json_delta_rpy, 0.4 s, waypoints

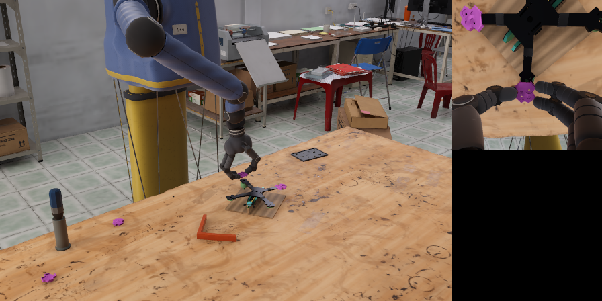R 580 -80 66, 3 12 -99, -29 -95 -13, 28, tips 0 -28 159, 15 23 160, -15 23 161. Base. Camera 1870 -1275 893, -70 60 -38, 65 76 0

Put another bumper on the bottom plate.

{"arm": {"position": {"x": 16.4, "y": -5.8, "z": -8.5}, "rotation": {"roll": 6.9, "pitch": -2.5, "yaw": -0.8}, "grip": 0.09, "thumb": {"thumb_x": 0.0, "thumb_y": 3.7, "thumb_z": -1.5}, "index": {"index_x": 0.0, "index_y": -2.9, "index_z": -0.7}, "middle": {"middle_x": 0.0, "middle_y": -3.0, "middle_z": -1.9}}, "base": {"forward": 0.1, "left": 0.1, "turn_left": 0.1}}
